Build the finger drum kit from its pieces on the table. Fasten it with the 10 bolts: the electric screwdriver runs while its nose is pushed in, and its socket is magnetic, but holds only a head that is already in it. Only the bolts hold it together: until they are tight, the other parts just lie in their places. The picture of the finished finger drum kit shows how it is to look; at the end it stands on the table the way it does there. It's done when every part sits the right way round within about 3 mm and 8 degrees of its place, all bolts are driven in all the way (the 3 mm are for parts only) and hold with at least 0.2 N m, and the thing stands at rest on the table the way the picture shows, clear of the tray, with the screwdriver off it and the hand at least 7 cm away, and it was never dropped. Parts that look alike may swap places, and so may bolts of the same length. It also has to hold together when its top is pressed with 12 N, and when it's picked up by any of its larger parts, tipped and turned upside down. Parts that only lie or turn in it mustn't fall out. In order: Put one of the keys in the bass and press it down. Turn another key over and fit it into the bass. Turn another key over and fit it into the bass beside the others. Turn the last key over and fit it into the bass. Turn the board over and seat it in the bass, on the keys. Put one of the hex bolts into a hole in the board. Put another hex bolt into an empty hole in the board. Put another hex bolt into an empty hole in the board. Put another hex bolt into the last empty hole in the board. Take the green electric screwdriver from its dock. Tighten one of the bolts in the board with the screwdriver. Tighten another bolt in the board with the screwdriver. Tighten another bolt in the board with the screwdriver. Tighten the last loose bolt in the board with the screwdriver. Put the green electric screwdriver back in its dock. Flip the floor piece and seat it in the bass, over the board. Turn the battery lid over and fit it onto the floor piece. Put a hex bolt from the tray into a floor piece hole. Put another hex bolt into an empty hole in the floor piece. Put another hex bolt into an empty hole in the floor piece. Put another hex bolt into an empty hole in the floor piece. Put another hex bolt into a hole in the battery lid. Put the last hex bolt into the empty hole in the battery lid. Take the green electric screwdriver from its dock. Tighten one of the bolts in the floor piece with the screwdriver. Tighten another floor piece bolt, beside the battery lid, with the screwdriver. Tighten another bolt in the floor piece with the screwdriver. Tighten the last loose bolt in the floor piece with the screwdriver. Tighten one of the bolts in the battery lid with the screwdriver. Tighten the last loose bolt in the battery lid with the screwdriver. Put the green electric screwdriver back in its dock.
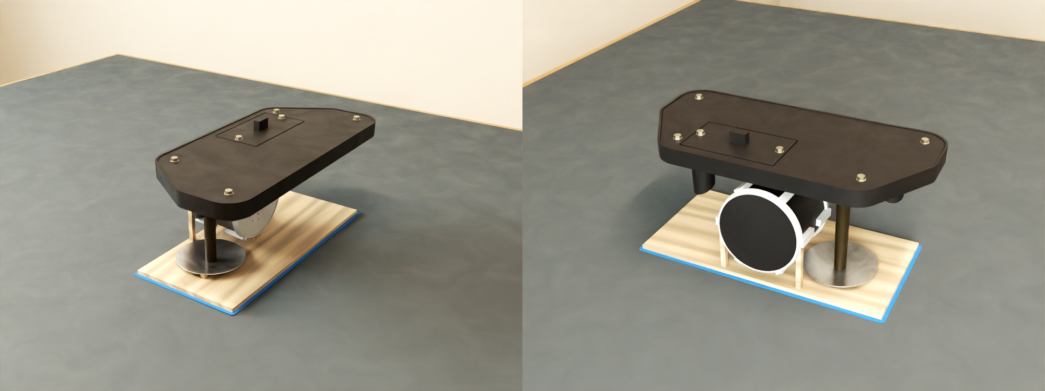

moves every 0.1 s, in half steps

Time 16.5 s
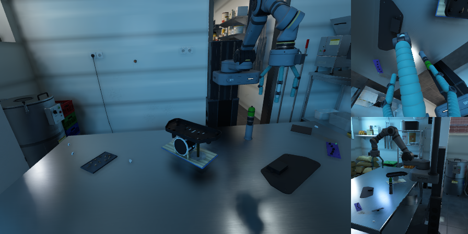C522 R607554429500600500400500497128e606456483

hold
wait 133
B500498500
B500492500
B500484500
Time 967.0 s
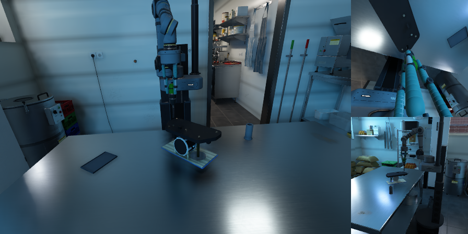C522 R493549470499600500456500410036e482447520

R522500553
R517506537
R510512520e493500503
R506512509
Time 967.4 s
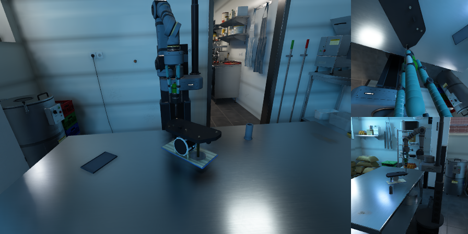C522 R497551478499600501456500410036e481447526

hold
R500500500
hold
hold
hold
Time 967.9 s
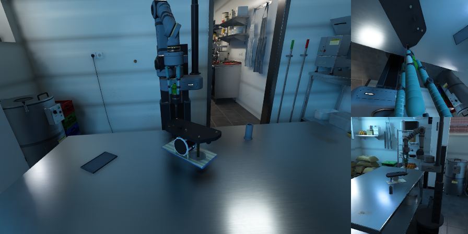C522 R497552478500600501456501410036e481447525

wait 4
R500502500
R502506498e494500489
R502508498
R500508500
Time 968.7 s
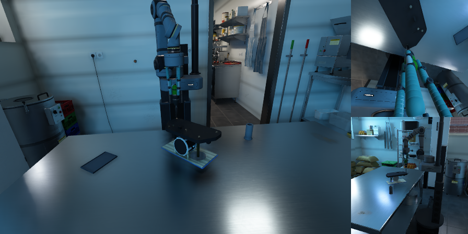C522 R497553477499600501456501410036e481447523

R500506502
R500506500e492500491
R500498500e500500500
hold
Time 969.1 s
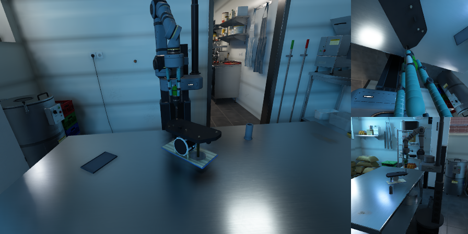C522 R497554477500600501456501410036e480447523

hold
hold
hold
hold
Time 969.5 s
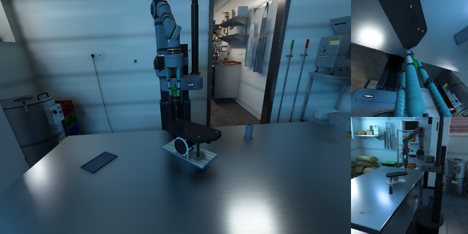C522 R497554477500600501456501410036e481447523

hold
hold
R498502500
R498506500
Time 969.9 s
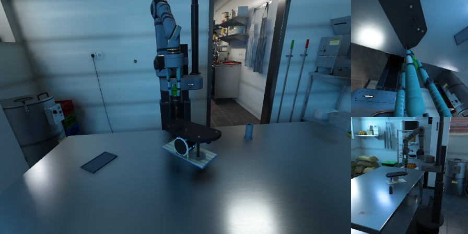C522 R497554477500600501456501410036e481447523

R498508500
R500508500
R500506502
R499504504
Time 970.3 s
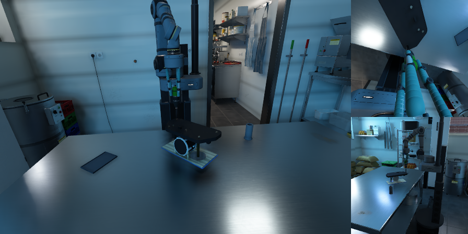C522 R497555477500600500456500410036e481447523

R495506505
hold
R496504501
R498506498
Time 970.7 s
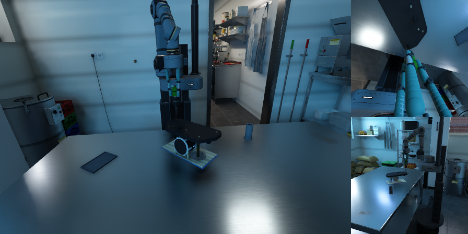C522 R497555477500600500456500410036e480447523

hold
R500506498
R502506500
R502504502
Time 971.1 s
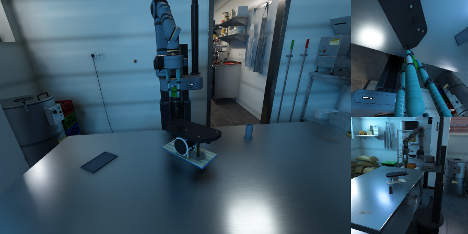C522 R497556477500600501456501410036e481447522

R503504504
R501506504
R499506504
R496506503
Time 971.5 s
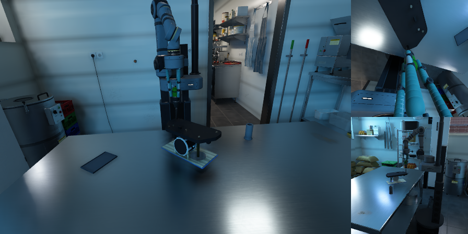C522 R497556477500600500456500410036e481447522

hold
R498506500
hold
hold
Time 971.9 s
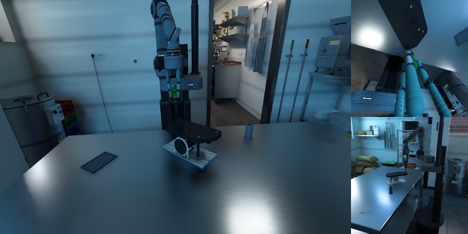C522 R497556477500600500456500410036e481447522

hold
hold
hold
hold
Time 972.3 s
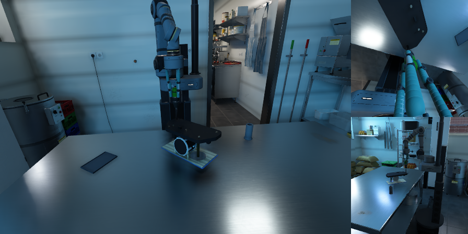C522 R497556477500600500456500410036e481447522

hold
R500506502
hold
hold
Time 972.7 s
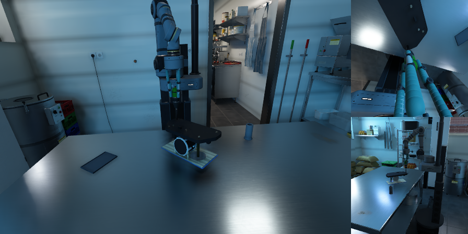C522 R497557477500600500456500410036e481447522

R498506500502500500500
hold
hold
R500506502
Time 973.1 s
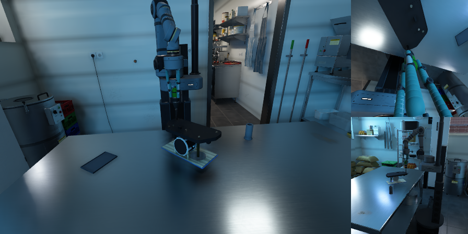C522 R497557477500600501457501410036e481447521

hold
hold
hold
R498506502
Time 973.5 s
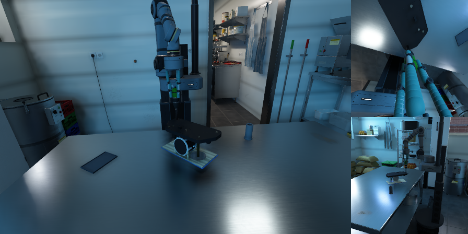C522 R497557477500600500456500410036e481447521

hold
R500506502
R500506500
hold
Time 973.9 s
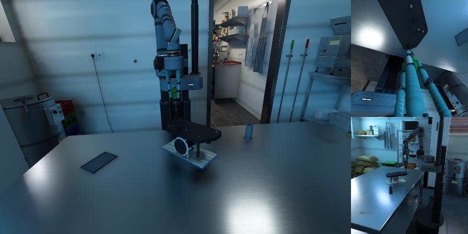C522 R497557477500600500456500410036e481447521

hold
R498508502
hold
hold
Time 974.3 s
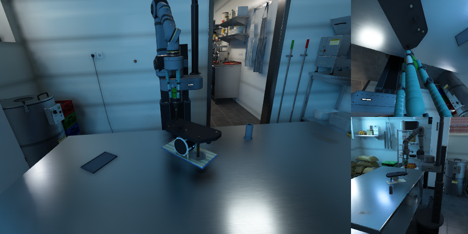C522 R497557477500600500456500410036e481447521

hold
hold
hold
R500502500
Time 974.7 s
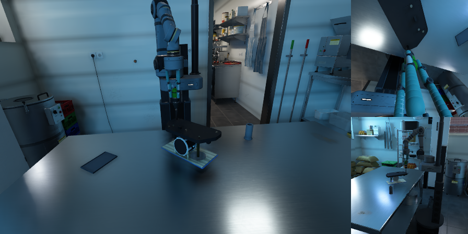C522 R497557477500600500456500410036e481447521

R500492500
R500490502
R498496502
R498502502
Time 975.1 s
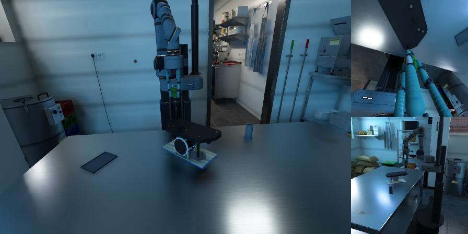C522 R497556477500600501456501410036e481447522

R498512502
R500514502
R500510500
hold
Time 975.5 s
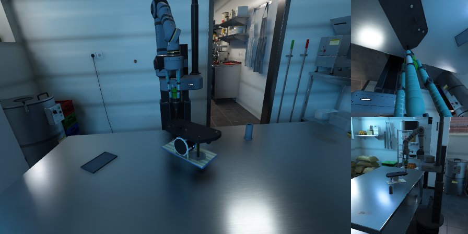C522 R497557477500600500457500410036e481447521

hold
hold
hold
hold
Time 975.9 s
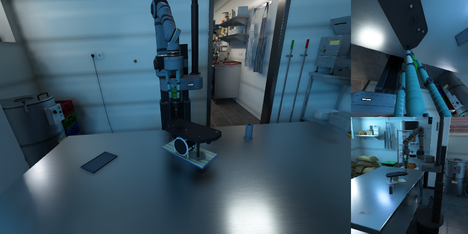C522 R497557477500600500456500410036e481447521

hold
hold
R498494500e490500500
R500476500
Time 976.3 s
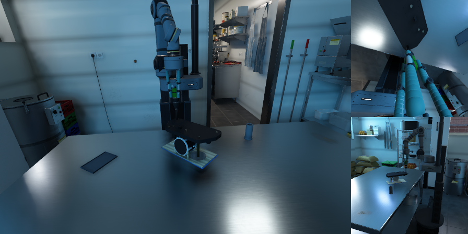C522 R497556477500600501456501410036e480447521

R502462498
R506450489
R517458462
R530474433
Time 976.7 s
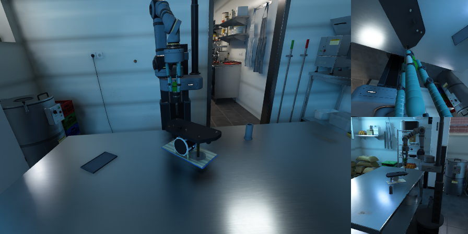C522 R498547474500600501456501410036e480447522

R536488414
R541494406
R541498408
R539502409
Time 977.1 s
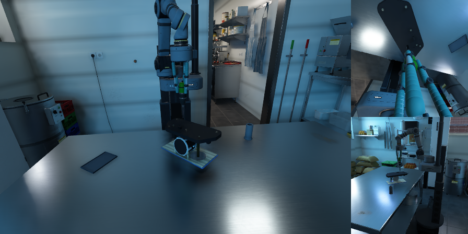C522 R507546454500600503456502410036e489450504

R539504407
R539504405
R537506409
R537508415
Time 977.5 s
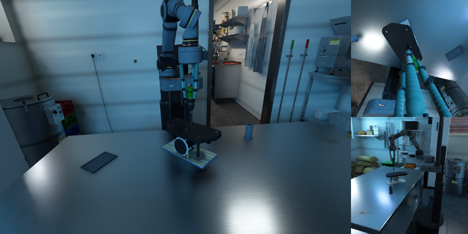C522 R515547434500600503456502410036e497457486

R531508427
R525508438
R516510456
R510512476
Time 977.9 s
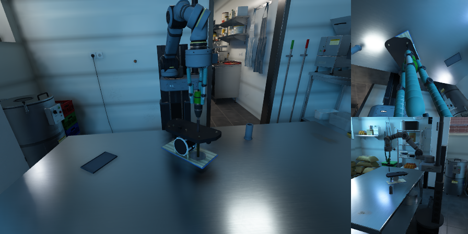C522 R521550421500600502456502410036e503465475

R504508489
hold
hold
hold
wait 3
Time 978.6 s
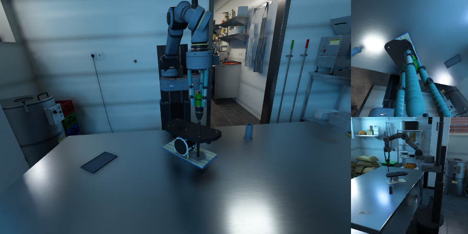C522 R521551419500600501456501410036e504466474

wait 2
R500500502
R500502502
R500504502
R500504502
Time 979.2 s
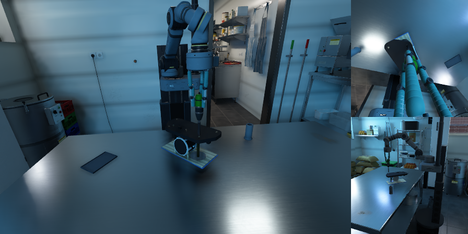C522 R521552420500600501456501410036e504466474

R500506502
R500506502
R500506502
R500508500
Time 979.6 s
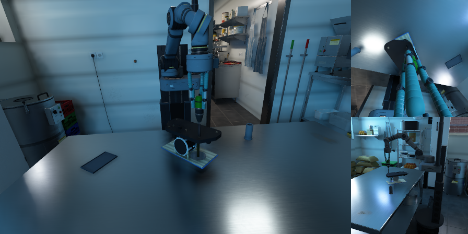C522 R521554420500600501456501410036e504466474

R498508500
R500498500
R500496500
hold
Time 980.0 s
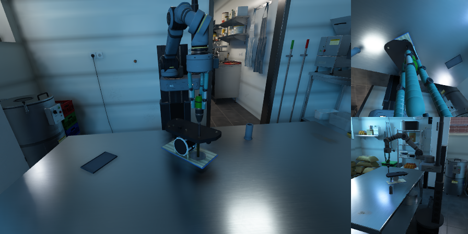C522 R521554420500600501456501410036e504467474

hold
hold
hold
hold
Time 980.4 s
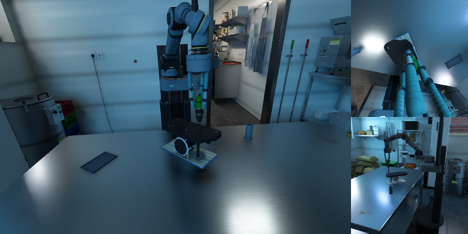C522 R521554420500600501456501410036e504466474

R500500500
R500504500
R500506500
R500508500
